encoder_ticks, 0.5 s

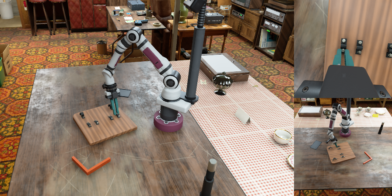R joints 75 39 114 2 48 -164, 118 -288 36, 10 27 -96, 90 -44 -3, 8. Camera 1142 506 932, -74 -42 -52, -51 86 3
2904,2490,3347,2072,2599,187,8

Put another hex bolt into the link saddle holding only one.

2904,2492,3347,2073,2597,187,23
